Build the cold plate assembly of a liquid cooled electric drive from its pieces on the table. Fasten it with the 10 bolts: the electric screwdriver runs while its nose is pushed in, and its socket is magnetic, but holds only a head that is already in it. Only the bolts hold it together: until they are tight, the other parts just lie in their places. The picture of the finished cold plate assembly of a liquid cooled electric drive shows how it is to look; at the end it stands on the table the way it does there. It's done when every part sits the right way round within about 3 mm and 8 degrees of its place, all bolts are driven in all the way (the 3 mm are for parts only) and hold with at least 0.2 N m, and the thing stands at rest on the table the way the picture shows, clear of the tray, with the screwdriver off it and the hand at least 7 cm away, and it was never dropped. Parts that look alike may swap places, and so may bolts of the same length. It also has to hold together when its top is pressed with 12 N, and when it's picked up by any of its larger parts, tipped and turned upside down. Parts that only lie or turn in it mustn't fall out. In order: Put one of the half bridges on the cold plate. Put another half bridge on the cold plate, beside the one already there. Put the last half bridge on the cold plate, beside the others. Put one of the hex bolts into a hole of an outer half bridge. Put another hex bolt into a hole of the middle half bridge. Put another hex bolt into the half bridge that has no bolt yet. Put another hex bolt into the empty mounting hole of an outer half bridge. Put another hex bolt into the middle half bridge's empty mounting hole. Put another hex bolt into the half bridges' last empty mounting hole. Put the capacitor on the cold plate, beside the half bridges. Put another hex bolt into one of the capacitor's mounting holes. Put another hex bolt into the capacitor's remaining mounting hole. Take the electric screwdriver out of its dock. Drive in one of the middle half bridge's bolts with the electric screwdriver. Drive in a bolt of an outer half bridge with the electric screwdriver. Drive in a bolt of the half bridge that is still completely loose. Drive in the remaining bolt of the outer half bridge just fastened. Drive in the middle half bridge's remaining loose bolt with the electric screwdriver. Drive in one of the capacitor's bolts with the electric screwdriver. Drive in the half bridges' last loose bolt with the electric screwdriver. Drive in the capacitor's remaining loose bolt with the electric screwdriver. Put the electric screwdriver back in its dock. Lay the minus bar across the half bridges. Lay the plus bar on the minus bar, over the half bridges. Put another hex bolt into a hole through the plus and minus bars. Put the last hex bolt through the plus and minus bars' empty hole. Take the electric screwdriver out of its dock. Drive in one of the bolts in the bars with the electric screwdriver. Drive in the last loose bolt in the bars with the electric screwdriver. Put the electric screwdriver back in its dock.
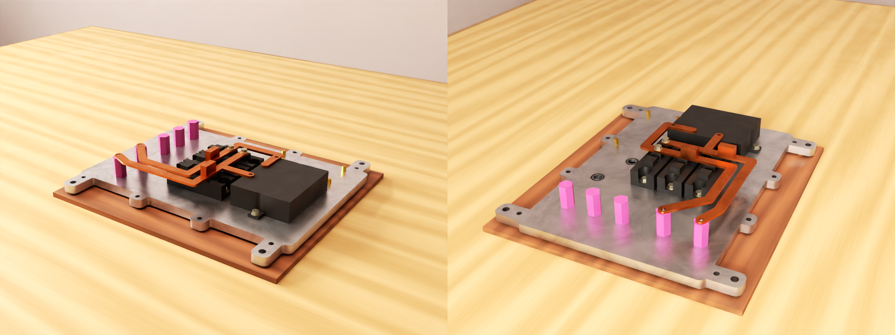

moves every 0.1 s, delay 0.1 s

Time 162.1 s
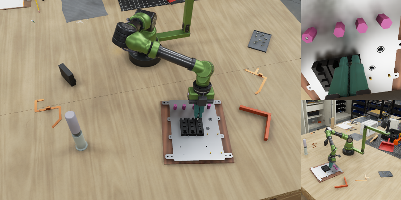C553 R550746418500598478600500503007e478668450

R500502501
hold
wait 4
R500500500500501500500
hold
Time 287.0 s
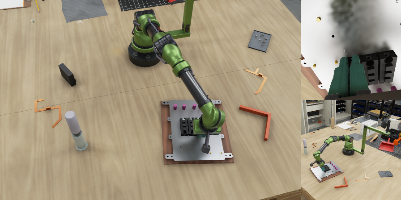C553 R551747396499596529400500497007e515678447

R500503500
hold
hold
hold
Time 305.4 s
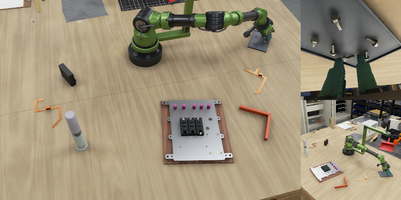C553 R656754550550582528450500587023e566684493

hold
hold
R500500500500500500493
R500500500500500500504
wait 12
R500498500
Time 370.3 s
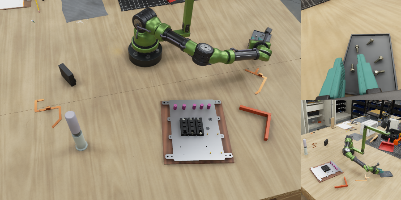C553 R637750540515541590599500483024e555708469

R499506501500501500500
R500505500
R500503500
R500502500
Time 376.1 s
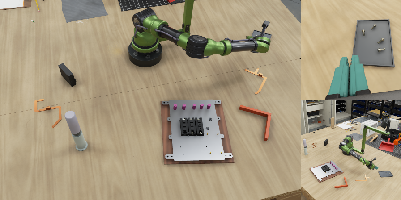C553 R624738522515565574598500481006e541681459

R471488452475508507500e469445505
R470488451475513507500
R470489450475518509500
R470490449476523511500
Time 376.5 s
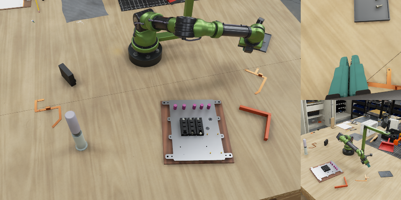C553 R613734504516586548595500469006e530663461

R470492449479527512500e479460528
R469493451482530513500
R467494452486533512500
R467494453490535511500
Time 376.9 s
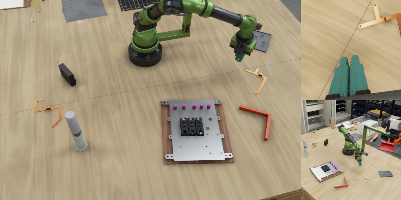C553 R598730480510599511572500431006e519643475

R467495453494537509500e487490508
R470495455497538506500
R470498456499538505500
R471500457499538504500
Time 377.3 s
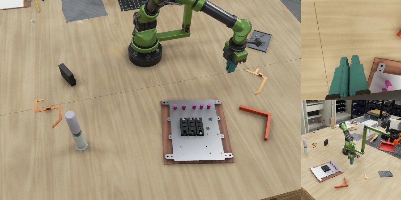C553 R584728461501600500525500403006e514639478

R470501457500539504500
R469500458500539503500
R468502459501538504500e491504490
R467504459502538504500
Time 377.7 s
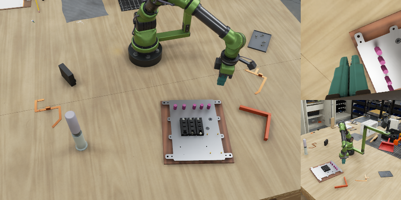C553 R572728445496600501474500403006e511639477

R468506458503537504500
R469506457503536504500
R469507457503535504500
R469509457504533503500
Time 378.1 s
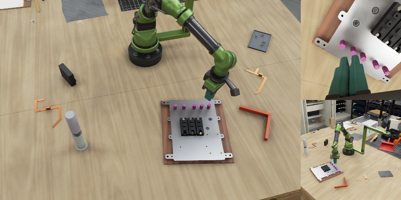C553 R558730427493599509426501432006e509643470

R468511458504530502500e493522475
R468512460504528502500
R472514463503524502500
R477516467502519501500
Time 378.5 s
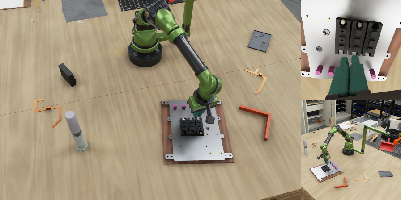C553 R543735407496598519403500477006e506655457

R483518474502514500500e503522485
R488518482501509500500
R494517490500505500500
R496514495e504508496
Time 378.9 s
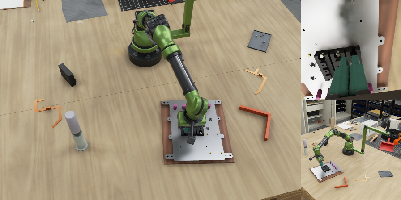C553 R537742397499598522400500496006e507663452

R499510497500501500500
R501506499
R501503500
hold
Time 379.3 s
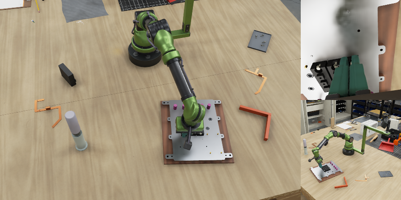C553 R536746396499598522400500498006e508665451

hold
hold
R500500500
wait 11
R499501501
R498502501
R498502501
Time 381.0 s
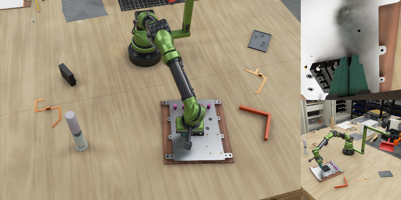C553 R536747396499598522400500498006e508665451

R499502500
R500502500
R500502500
R500502500e504500501
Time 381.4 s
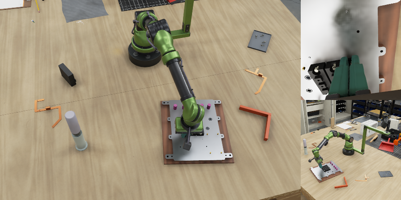C553 R536748396499598522400500498006e508665451

hold
hold
hold
hold
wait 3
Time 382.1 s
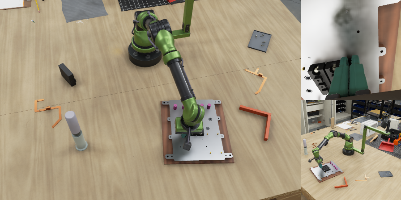C553 R536748396499598522400500498006e509665451

R501500500
R501499500
hold
R500500500
R500501500e505500501
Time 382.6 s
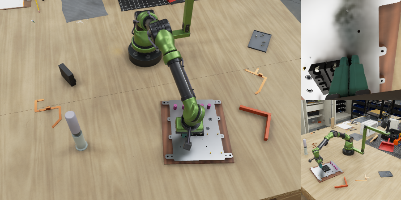C553 R536747396499598522400500498006e509665452

R500502500
hold
hold
hold
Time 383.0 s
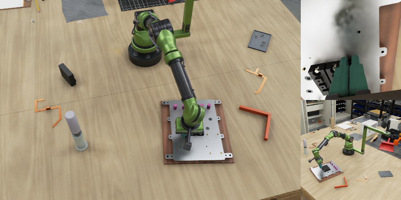C553 R536748396499598522400500498006e510665452

hold
hold
R500500500500500500515
R500500500500500500506
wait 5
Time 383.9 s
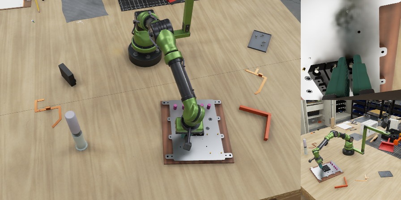C553 R536748396499598522400500498012e510665452

hold
hold
hold
hold
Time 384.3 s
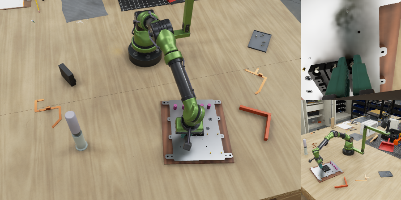C553 R536748396499598522400500498012e510665452

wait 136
R500499500
R499496500
R497491502
R492488505501501500500
R486486509502503500504
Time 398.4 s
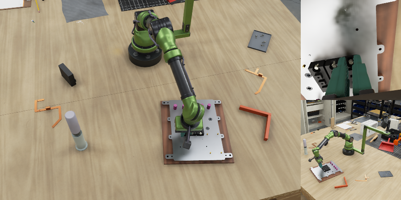C553 R535745397499598522400500498012e510663453

R478484514503505500500e495480512
R470483518504506500515
R462485522505507500500
R456488525506508500519
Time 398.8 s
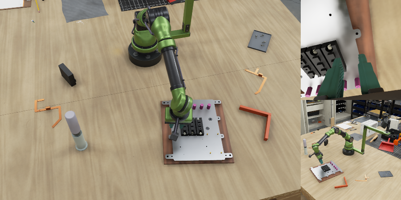C553 R524739403502596527400500505027e507655457

R454491527506508499500
R453493528506509499525
R453494528506509500500
R453495528506509499523
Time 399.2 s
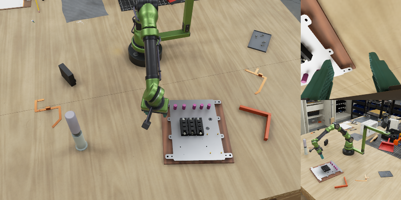C553 R502735417507594535402500520066e496645466

R453495527506509499500
R452495527506509499512
R451495527506508499500
R450495526506508498500
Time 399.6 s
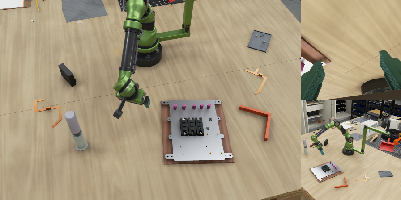C553 R484733427514591540405500532093e490642470

R450495524506509498500
R450496523506509498500e476502503
R453497524505508498500
R455497525505509498500
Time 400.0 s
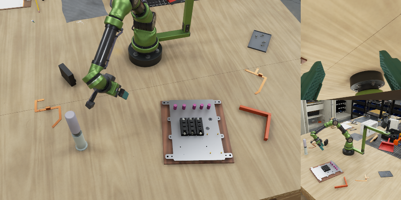C553 R463731438522586545410500544093e481642472

R456497526505509498500
R455498527505508497500
R456499528505508497500
R457499529506509497500
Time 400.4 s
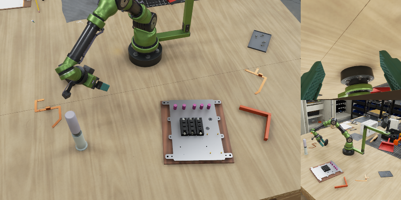C553 R441730451533582548417501556093e469645473

R457500529505509497500
R456501529504509497500
R455500528505509497500
R455500526505508496500e472527493
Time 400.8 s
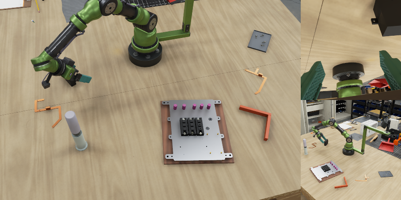C553 R422730463544576548426500567093e456652473

R459503524504507496500e476532488
R464506521503507497500e479533490
R472507517502505498500e481528494
R480507512502503499500
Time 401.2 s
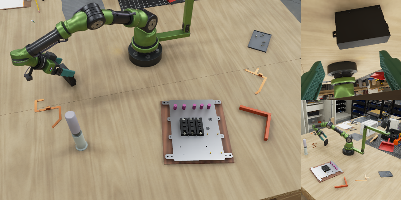C553 R407732472552572546434500575093e446666469

R489506507e492514498
R495505503500501500500
hold
hold
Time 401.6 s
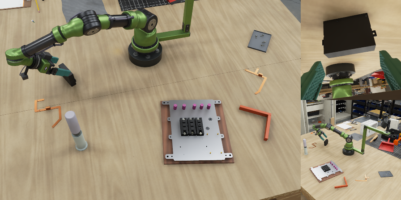C553 R404734474554571546435500576093e444670469

hold
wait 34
R500501500
R499502500
R499503500
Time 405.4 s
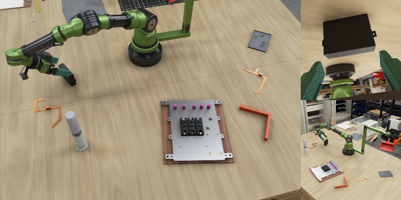C553 R404734474553571546435500576093e444669469

R500504501
R501505501
R501505500
R500505500
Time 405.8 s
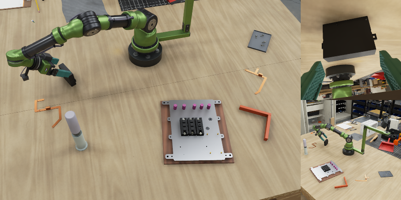C553 R404736474553571546435500576093e444670469

R500505500
R500505500
R501505500
R500506500
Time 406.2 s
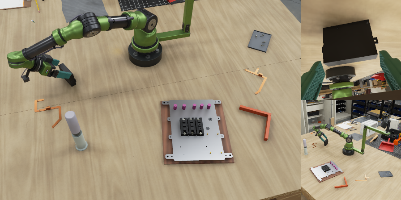C553 R404738474553571546435500576093e443671468

R500506500
R499506500
R500505500
R500505500
